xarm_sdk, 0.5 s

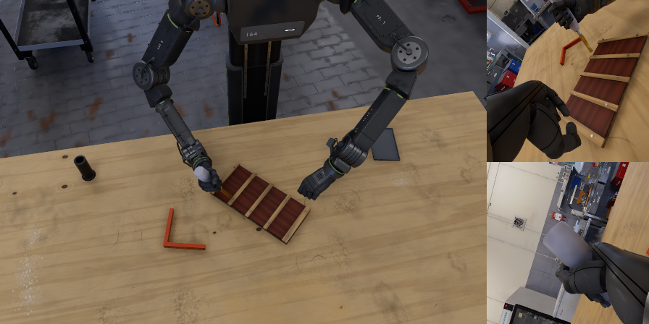R 487 -214 198, 52 74 43, 84 -53 -12, 0, tips 30 55 85, 16 30 59, 5 29 59, -7 25 56, -18 25 54. L 529 50 125, 0 0 -100, -26 97 0, 4, tips 15 -27 90, 15 -52 92, 5 -36 62, -9 -34 56, -18 -33 50. Base. Camera 1077 -268 1200, -54 10 -84, 18 98 1
right.set_servo_cartesian([487.3, -214.1, 197.6, -15.3, -63.7, -108.4])
right.set_gripper_position(0)
right.move_thumb(30.0, 54.9, 85.5)
right.move_index(16.4, 30.3, 59.1)
right.move_middle(4.6, 29.0, 58.9)
right.move_ring(-7.4, 25.5, 55.7)
right.move_little(-17.9, 24.5, 53.6)
left.set_servo_cartesian([529.3, 49.9, 125.3, 179.9, 0.0, -164.9])
left.set_gripper_position(45)
left.move_thumb(14.8, -27.0, 90.4)
left.move_index(15.0, -51.5, 91.9)
left.move_middle(5.3, -36.3, 62.2)
left.move_ring(-8.5, -33.7, 55.5)
left.move_little(-17.6, -33.2, 50.3)
base.move(0.0, 0.0, 0.0)

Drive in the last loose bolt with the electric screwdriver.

right.set_servo_cartesian([467.6, -204.5, 207.1, 8.9, -75.2, -133.1])
right.move_thumb(28.3, 59.6, 82.6)
right.move_index(17.8, 39.3, 46.1)
right.move_middle(4.4, 39.0, 46.9)
right.move_ring(-8.6, 36.3, 43.5)
right.move_little(-18.2, 33.4, 37.6)
left.set_servo_cartesian([530.4, 40.4, 130.0, 194.9, 3.0, -165.6])
left.set_gripper_position(48)
left.move_thumb(14.9, -27.1, 90.4)
left.move_middle(5.4, -36.3, 62.3)
left.move_little(-17.5, -33.2, 50.4)
